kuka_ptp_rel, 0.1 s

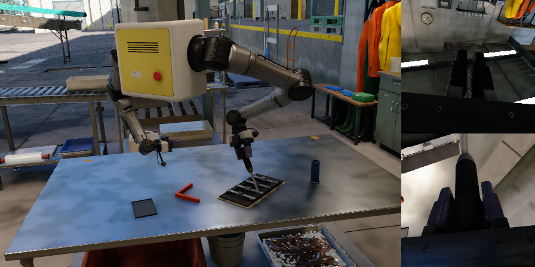R joints 66 32 -121 114 67 -84 94, 275 -195 210, -25 -38 -89, 4 -92 38, 34. L joints 40 49 -123 90 -89 -73 -31, 351 257 169, 87 -49 -4, 50 87 0, 8. Torso joints 582. Base. Camera -1052 -995 819, 75 59 -31, 60 -80 -5

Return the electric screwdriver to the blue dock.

R: PTP_REL {A1 1.50, A2 3.05, A3 0.56, A4 0.01, A5 0.56, A6 1.34, A7 -3.78}
R: GRIP(0.4)
L: GRIP(8.9)
